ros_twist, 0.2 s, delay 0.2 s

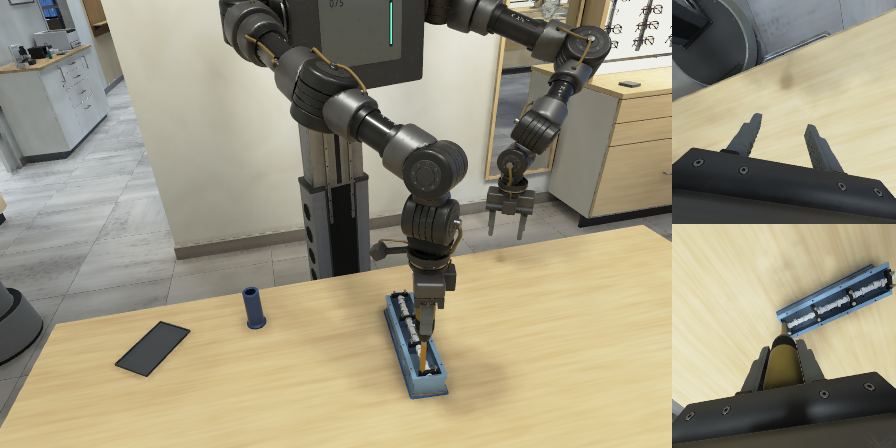R 645 -155 196, 0 0 -100, -86 51 0, 35. L 401 267 115, 0 0 -100, 73 68 0, 60. Base. Camera 1123 -507 744, -80 32 -51, 41 91 -7

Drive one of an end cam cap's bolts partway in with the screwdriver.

right_twist: {linear: {x: 0.002, y: 0.000, z: 0.000}, angular: {x: 0.01, y: 0.01, z: 0.26}}
right_gripper: {position: 0.025}
left_twist: {linear: {x: 0.000, y: 0.000, z: 0.000}, angular: {x: 0.00, y: 0.00, z: 0.00}}
left_gripper: {position: 0.060}
cmd_vel: {linear: {x: 0.000, y: 0.000}, angular: {z: 0.00}}
